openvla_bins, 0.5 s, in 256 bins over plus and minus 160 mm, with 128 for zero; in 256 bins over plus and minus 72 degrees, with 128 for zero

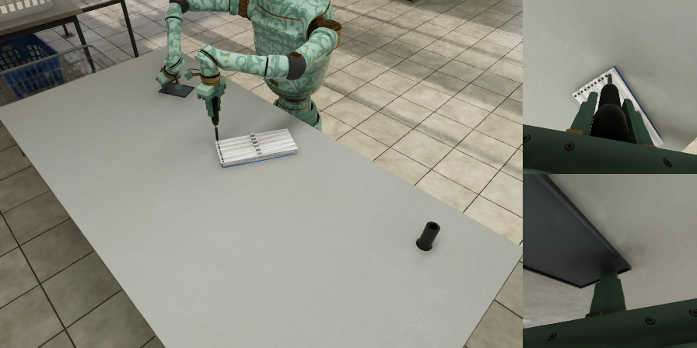R -476 -430 1798, -43 33 84, -65 53 -54, 0. L -177 -238 1366, 0 72 69, 52 -59 62, 34. Base. Camera 965, -1 -72 -70

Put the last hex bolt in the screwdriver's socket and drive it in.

129 126 124 128 128 128 0 128 128 128 128 128 128 57 128 128 128
